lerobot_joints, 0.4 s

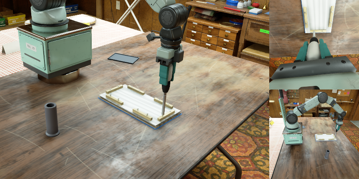R joints -8 53 -4 74 4 53 -4, 592 26 180, 0 0 -100, -12 99 0, 35. Camera 1155 -823 655, -57 68 -46, 75 66 5
{"j1.pos": -7.8, "j2.pos": 53.4, "j3.pos": -4.2, "j4.pos": 73.8, "j5.pos": 3.9, "j6.pos": 53.5, "j7.pos": -4.1, "grip.pos": 37}

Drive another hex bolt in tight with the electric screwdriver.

{"j1.pos": -8.0, "j2.pos": 53.3, "j3.pos": -4.3, "j4.pos": 73.9, "j5.pos": 3.8, "j6.pos": 53.4, "j7.pos": -4.0, "grip.pos": 26}
